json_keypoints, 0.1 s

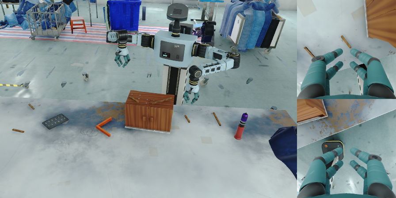R 402 -288 1061, 0 0 -100, 0 -100 0, 16, tips 19 -16 131, 19 16 131, -19 16 131, -19 -16 131. L 451 250 925, 0 0 -100, -3 -100 0, 16, tips 19 16 131, 19 -16 131, -19 -16 131, -19 16 131. Base. Camera 1831 425 1832, -78 -27 -56, -36 93 5
{"right": {"points": [402.6, -288.6, 1181.0, 402.2, -270.0, 1061.1, 402.1, -306.2, 1060.9], "thumb": [18.6, -16.3, 131.3], "index": [18.6, 16.2, 130.9], "middle": [-18.6, 16.5, 131.1], "ring": [-18.6, -16.3, 131.2]}, "left": {"points": [451.2, 250.1, 1045.1, 450.4, 232.0, 925.1, 451.5, 268.4, 925.1], "thumb": [18.6, 16.3, 131.1], "index": [18.6, -16.3, 131.2], "middle": [-18.6, -16.2, 131.3], "ring": [-18.6, 16.4, 131.1]}, "base": [0.0, 0.0, 0.000]}

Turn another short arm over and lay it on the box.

{"right": {"points": [402.9, -288.8, 1180.9, 402.3, -270.3, 1061.0, 402.3, -306.3, 1060.9], "thumb": [18.6, -15.5, 131.4], "index": [18.6, 16.1, 130.8], "ring": [-18.6, -15.6, 131.3]}, "left": {"points": [450.7, 251.4, 980.5, 456.7, 234.2, 860.5, 443.8, 268.4, 860.6], "thumb": [18.6, 16.4, 131.1], "index": [18.6, -15.6, 131.2], "middle": [-18.6, -15.7, 131.3], "ring": [-18.6, 17.1, 131.1]}, "base": [0.1, 0.0, 0.000]}
